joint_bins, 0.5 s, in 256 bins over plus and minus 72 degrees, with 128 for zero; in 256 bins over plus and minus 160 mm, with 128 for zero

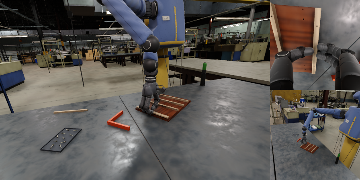R joints 92 48 -136 88 -46 2 -169, 737 -490 24, 0 0 -100, 49 -87 1, 7, tips 0 -15 158, 15 15 160, -15 15 160. Torso joints 853. Base. Camera 1337 -765 374, -91 28 -31, 31 95 -6

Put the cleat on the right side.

127 128 128 128 129 126 128 0 128 128 128 128 128 128 128 128 128 128 128 128 128
